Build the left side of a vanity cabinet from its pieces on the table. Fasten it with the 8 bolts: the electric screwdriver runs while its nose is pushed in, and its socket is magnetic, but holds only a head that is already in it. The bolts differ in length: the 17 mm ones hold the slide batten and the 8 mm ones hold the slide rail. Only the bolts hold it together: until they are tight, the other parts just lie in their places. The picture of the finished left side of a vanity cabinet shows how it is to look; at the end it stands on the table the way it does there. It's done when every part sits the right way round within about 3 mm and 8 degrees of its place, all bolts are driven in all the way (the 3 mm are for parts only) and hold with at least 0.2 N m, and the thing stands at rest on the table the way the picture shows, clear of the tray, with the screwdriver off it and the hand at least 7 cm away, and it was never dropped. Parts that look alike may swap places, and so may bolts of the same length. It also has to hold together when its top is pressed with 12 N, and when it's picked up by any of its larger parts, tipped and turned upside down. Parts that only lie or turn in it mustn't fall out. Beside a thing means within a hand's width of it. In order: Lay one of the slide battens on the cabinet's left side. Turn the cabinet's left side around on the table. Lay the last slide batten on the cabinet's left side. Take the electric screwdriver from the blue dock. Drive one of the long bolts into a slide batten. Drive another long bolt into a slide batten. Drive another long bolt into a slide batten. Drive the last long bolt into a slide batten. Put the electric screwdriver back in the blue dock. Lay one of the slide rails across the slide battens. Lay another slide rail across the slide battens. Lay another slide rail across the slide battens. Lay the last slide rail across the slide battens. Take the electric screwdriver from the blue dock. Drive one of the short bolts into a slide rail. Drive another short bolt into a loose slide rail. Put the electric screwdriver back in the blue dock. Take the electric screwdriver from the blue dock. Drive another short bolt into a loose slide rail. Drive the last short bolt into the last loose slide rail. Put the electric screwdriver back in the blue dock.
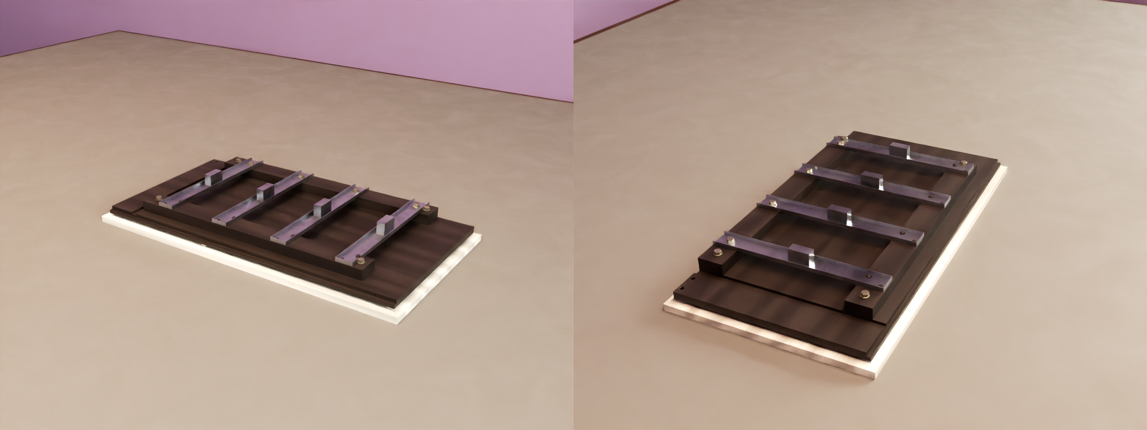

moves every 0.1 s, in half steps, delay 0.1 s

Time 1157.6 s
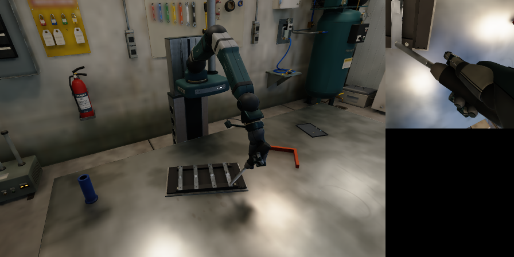C528 R551615391478543412559577523000t566596579i521535576m505532569e526518498

R506492503500498500500
R504486502
R504480502
R504476502
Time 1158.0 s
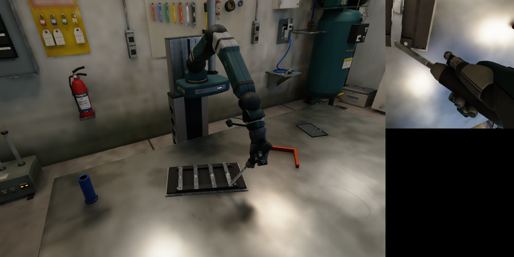C528 R552613391479543412559577524000t566596579i521535576m505532569e526517499

R504480502
R503488503
hold
hold
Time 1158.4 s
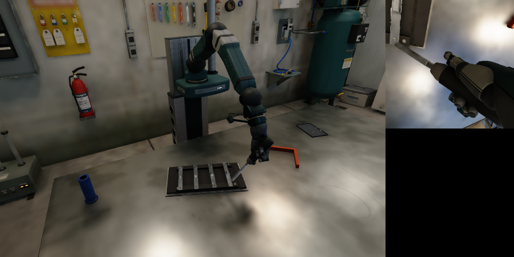C528 R553610392479543412559577524000t566596579i521535576m505532569e526515499

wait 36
R504498502
R524496508501498499500
R549494517499496496500
R573492525499496493500
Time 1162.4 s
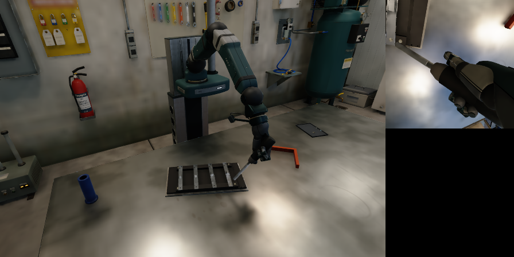C528 R559610394481543411560576524000t566596579i521535576m505532569e528515500

R587494531499494490500
R596492539499494490500
R597492546499494490500
R596490550499494490500
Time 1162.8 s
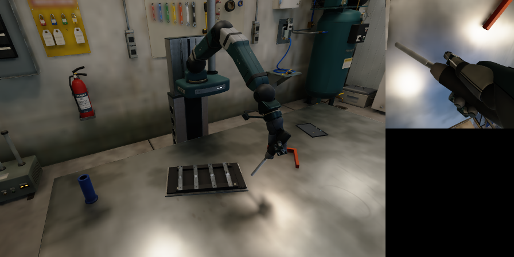C528 R576608400487542410564573525000t566596579i521535576m505532569e535514504

R593492550499494490500
R592488551499494490500
R591486554500494489500
R589488557500494489500
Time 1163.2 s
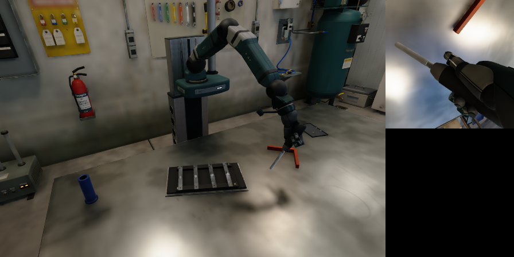C528 R597606412495542410569567528000t566596579i521535576m505532569e542512509

R586490560502492490500
R584490564502492490500
R585490568500492489500
R580492571502492487500
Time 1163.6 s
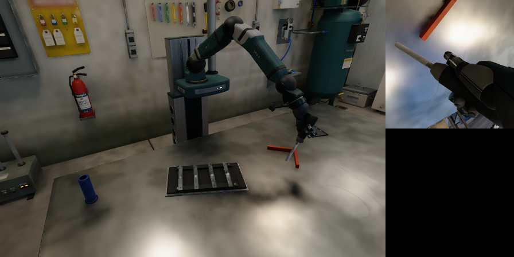C528 R615604424503542409572562531000t566596579i521535576m505532569e548510515

R575492572503494489500
R572494575503494489500
R571496576503492489500
R571496576503492489500
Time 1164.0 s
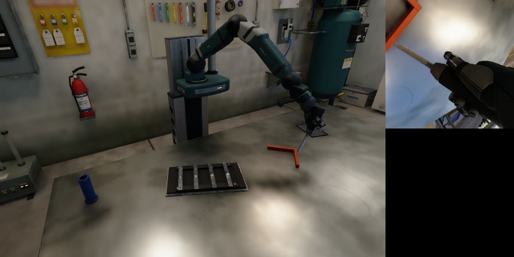C528 R628604437510543410575556535000t566596579i521535576m505532569e553508521

R568494576505492490500
R564494580505492490500
R559494584506492489500
R555492588506492489500
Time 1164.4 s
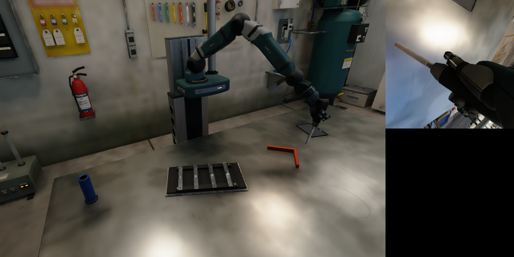C528 R643603455519545413577548541000t566596579i521535576m505532569e557507528

R552492591506492489500
R552492591506492489500
R551496592506492489500
R546498594507492490500
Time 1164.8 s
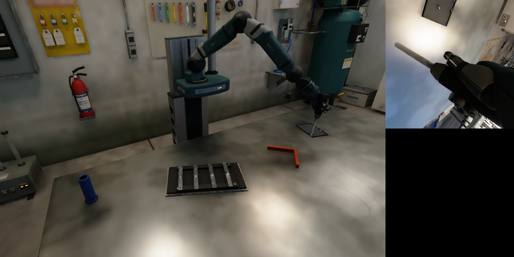C528 R653602473527546415579540547000t566596579i521535576m505532569e560505535

R543498594507492490500
R539496595507492490500
R533498595507492490500
R527514584507492490500
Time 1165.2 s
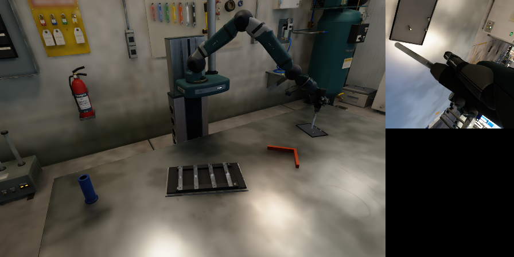C528 R660602490534548419578533552000t566596579i521535576m505532569e563504543

R520532569506494492500
R514544542504496496500
R508544517
R501528504
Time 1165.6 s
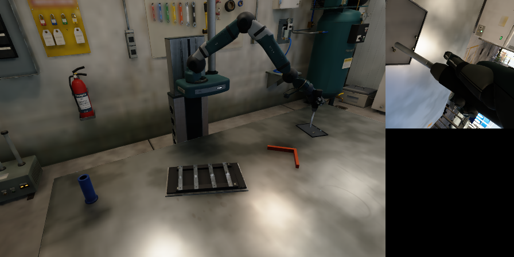C528 R664610499538548421578529555000t566596579i521535576m505532569e567508545

hold
hold
hold
hold
hold
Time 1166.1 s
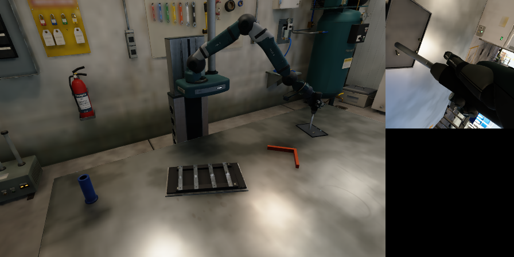C528 R664611499538548421578529555000t566596579i521535576m505532569e568509544

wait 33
R510498499
R527498491
R537502487
R532508487
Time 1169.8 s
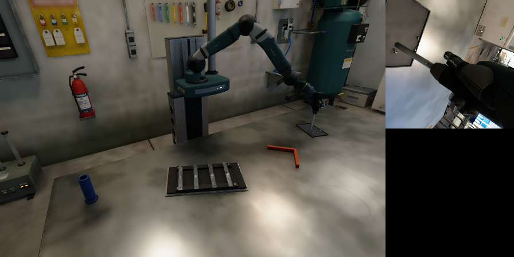C528 R668611497538548421578529555000t566596579i521535576m505532569e569512544

R519512494501500499500
R508514500
R503512503
R500510503
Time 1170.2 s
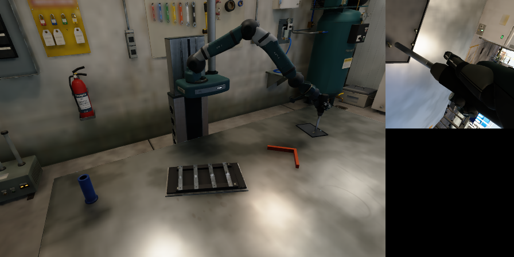C528 R671614496538548421578529555000t566596579i521535576m505532569e572516543

R497506503
R498504504
R500504503
hold
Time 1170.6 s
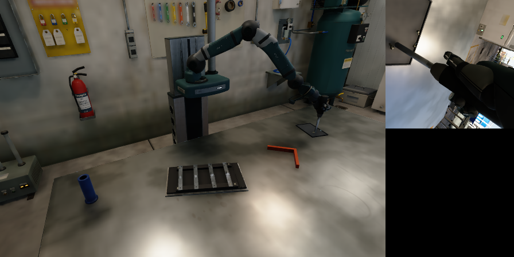C528 R671615496538548421578528555000t566596579i521535576m505532569e572516543

R499504501
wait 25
R499502499
R497500500
R496498498
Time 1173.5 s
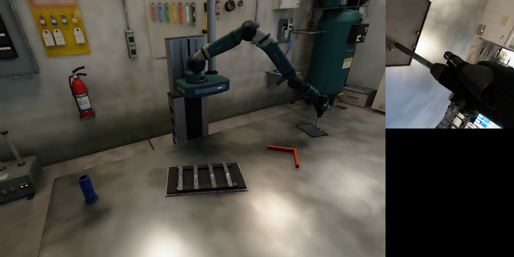C528 R671615496538549421578528555000t566596579i521535576m505532569e572516543

R496498496503502500500
R495496491
R493496487500502500500
R489498485500502500500
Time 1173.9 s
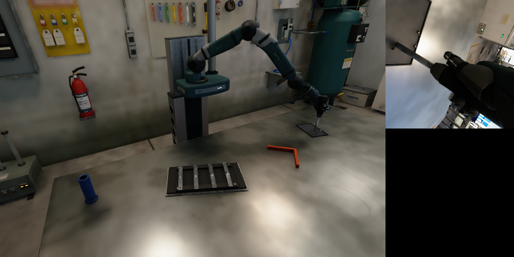C528 R669615494537549421579528554000t566596579i521535576m505532569e571516542

R486498488500502500500
R483498491500502500500
R485498495
R487498498
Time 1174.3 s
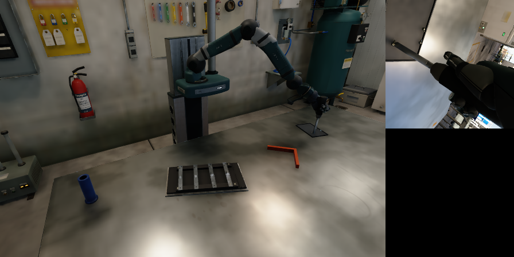C528 R667615493536548420580528553000t566596579i521535576m505532569e570514541

R492498500
R493498501
R493498501
R496496501
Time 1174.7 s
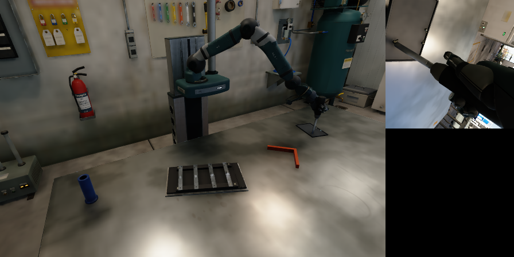C528 R665615493536548420580529553000t566596579i521535576m505532569e570513541

R497488500
R499476501
R491476511
R481486526503498500500
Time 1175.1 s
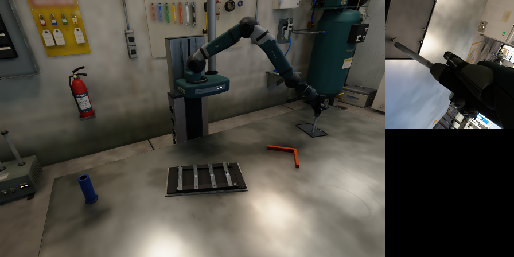C528 R664611494536549420580528553000t566596579i521535576m505532569e568511542

R478496535
R478498535500496500500
R484500526
hold
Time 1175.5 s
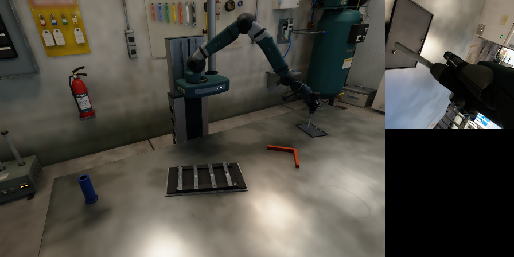C528 R660611500538548421579528555000t566596579i521535576m505532569e566507545

R498500504501500501500
hold
hold
hold
hold
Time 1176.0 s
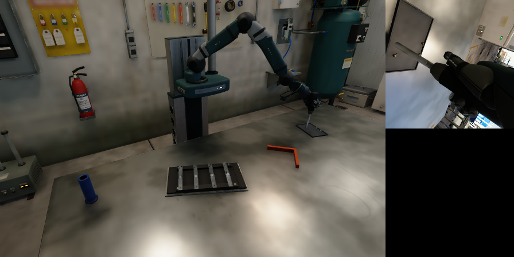C528 R660611500538549421579528555000t566596579i521535576m505532569e566507545

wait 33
R506498492
R514498476500504500500
R515502469
R512504475501504499500
R508506485
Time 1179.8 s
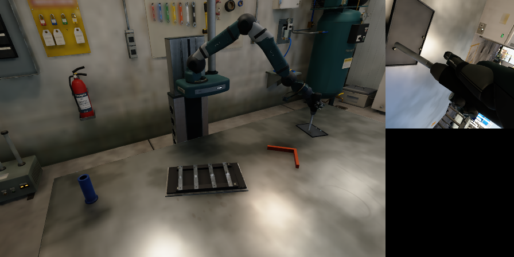C528 R662612494536549420580528553000t566596579i521535576m505532569e567510542

R506506495
R503508500
R501504501
R503502509500498500500
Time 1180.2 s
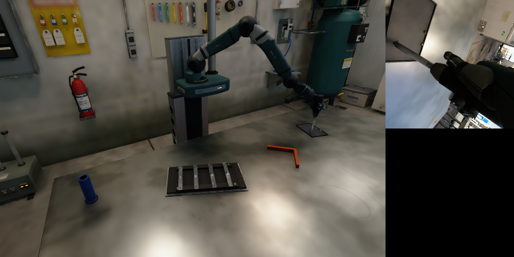C528 R663614493536549420580528553000t566596579i521535576m505532569e568512542

R506500519500496500500
R509500527501496501500
R512500530501496501500
R512500530500494500500
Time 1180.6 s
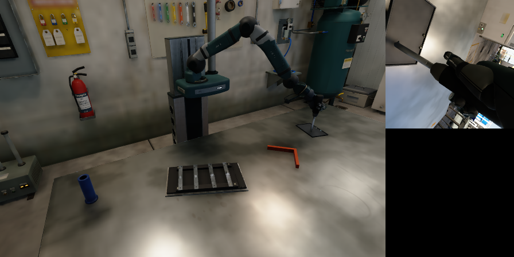C528 R665614497537549421579528555000t566596579i521535576m505532569e569512544

R510500531500494500500
R510502534500494500500
R511502536501494499500
R512502533503494500500
